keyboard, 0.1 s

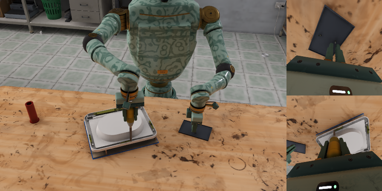R -54 749 840, -1 100 0, -99 -1 -14, 33. L 245 903 935, 0 100 0, -10 0 -99, 9. Base. Camera 937, 0 60 80, 100 0 0

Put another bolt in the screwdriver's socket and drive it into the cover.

R> r2 x33
